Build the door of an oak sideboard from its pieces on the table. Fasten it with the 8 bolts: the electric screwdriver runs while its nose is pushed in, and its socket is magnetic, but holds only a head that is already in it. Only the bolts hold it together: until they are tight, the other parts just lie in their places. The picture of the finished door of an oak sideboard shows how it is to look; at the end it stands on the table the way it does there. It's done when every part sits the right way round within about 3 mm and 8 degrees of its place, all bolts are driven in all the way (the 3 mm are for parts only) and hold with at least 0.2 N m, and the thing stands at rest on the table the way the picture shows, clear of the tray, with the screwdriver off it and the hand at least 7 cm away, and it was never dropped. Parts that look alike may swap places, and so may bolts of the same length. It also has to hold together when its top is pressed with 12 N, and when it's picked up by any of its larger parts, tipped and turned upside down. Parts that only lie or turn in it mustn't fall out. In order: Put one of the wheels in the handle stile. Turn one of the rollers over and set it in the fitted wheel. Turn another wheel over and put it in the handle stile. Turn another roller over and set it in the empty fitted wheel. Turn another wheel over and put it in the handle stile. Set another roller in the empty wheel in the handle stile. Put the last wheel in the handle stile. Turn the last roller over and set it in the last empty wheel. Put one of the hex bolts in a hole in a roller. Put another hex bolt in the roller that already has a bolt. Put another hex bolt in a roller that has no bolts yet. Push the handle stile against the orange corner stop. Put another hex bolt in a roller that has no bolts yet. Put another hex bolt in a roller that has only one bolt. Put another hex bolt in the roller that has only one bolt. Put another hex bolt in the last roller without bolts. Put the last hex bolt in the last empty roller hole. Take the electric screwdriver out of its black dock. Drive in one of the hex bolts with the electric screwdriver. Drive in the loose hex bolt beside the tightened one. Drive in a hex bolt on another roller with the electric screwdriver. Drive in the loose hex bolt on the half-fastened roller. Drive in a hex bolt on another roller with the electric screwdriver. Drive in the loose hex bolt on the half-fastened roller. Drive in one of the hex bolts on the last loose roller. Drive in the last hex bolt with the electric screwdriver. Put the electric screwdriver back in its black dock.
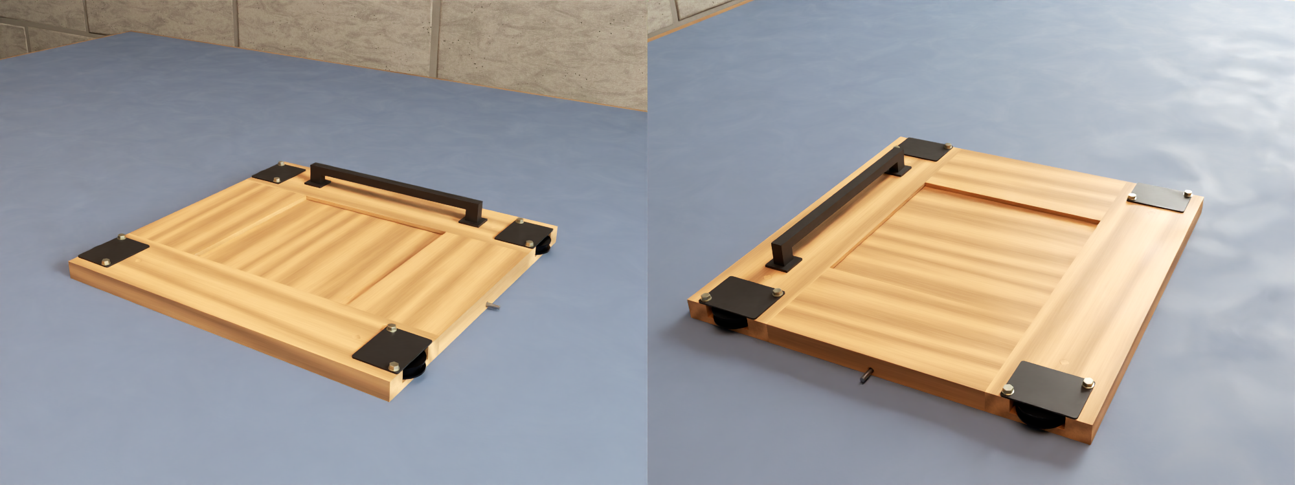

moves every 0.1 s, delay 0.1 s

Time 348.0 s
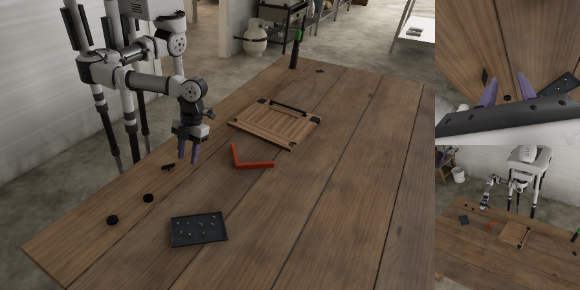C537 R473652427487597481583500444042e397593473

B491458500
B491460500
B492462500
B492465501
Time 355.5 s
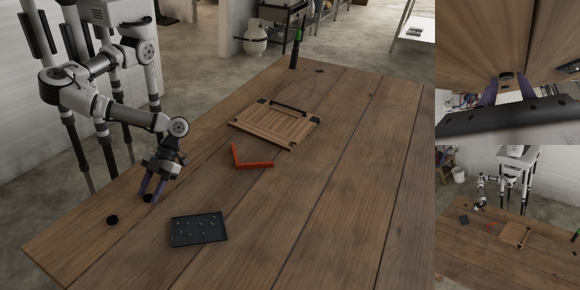C537 R448665402461571441583500444042e386593443

hold
hold
R500500500500500500504
R500500500500500500493
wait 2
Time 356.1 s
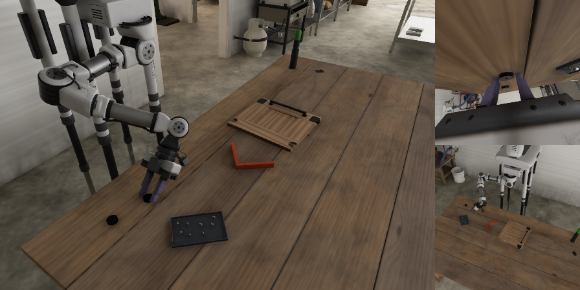C537 R448665402461571441583500444036e386593443

R500500500500500500504
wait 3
R500500500500500500504
R500500500500500500504
hold
hold
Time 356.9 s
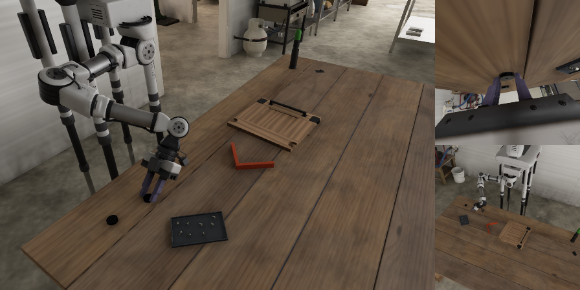C537 R448665402461571441583500444031e386593443

hold
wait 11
R500500500501500500500
R500498500504500498500
R500496499508500495500
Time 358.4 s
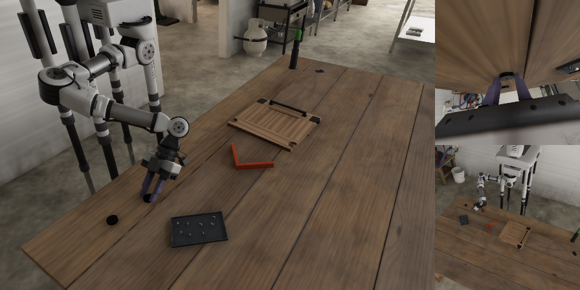C537 R448665402461572442583500444030e386593443

R499495499512500492500
R499495499514500490500
R500496499516500489500
R500498499516500489500e484507510
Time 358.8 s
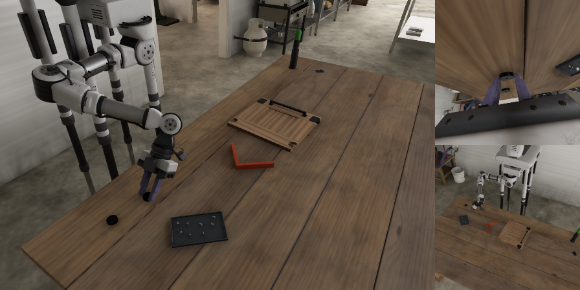C537 R448664402468583453583500444030e381592446

R499499500516500489500
R499499500516500489500
R500500500516500489500
R500499500516500489500
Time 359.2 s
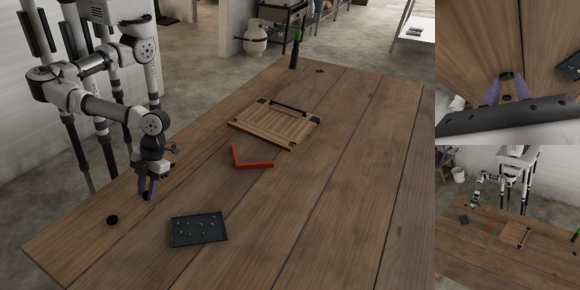C537 R447663401484596477583500444030e374595451

R500500500516500489500e495515504
R500500500516500489500
R500500500517500489500
R500499500517500490500
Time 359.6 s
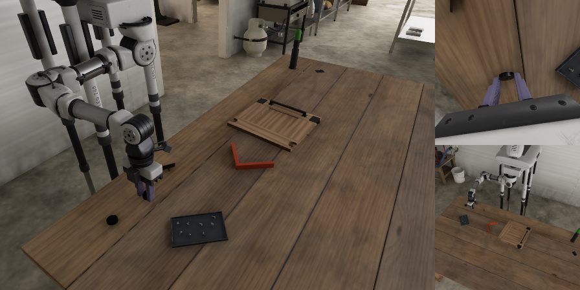C537 R448663401500600499583500444030e372601452

R500501501516500490500
R501501501516500489500
R500501500516500489500
R500501500516500489500
